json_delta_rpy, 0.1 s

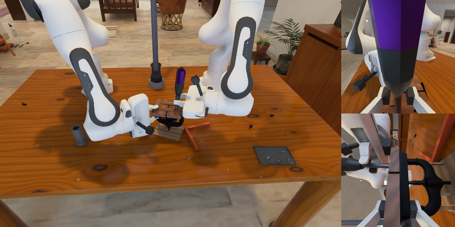R 445 -7 133, -40 92 0, 0 0 -100, 34. L 452 85 202, -28 -96 -4, -96 28 -5, 26. Camera 1118 3 669, -78 6 -63, 7 100 1

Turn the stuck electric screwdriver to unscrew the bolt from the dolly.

{"right": {"grip": 0.00}, "left": {"position": {"x": 0.6, "y": 0.3, "z": -0.5}, "rotation": {"roll": -0.2, "pitch": -0.8, "yaw": -5.7}}}
